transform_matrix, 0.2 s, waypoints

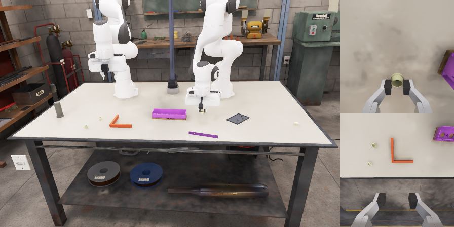R 533 -270 291, 0 0 -100, 1 100 0, 40. L 427 228 47, 0 0 -100, -8 -100 0, 20. Camera 1770 240 674, -89 -14 -43, -13 99 -5
right matrix: -1.000 0.007 -0.003 0.533 0.007 1.000 -0.002 -0.270 0.003 -0.002 -1.000 0.291; gripper: 0.040
left matrix: 0.997 -0.082 0.002 0.427 -0.082 -0.997 0.003 0.228 0.002 -0.004 -1.000 0.047; gripper: 0.020

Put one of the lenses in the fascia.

right matrix: -1.000 0.021 -0.003 0.519 0.021 1.000 -0.002 -0.295 0.003 -0.002 -1.000 0.259
left matrix: 0.997 -0.083 -0.002 0.429 -0.083 -0.997 0.003 0.203 -0.002 -0.003 -1.000 0.072; gripper: 0.000
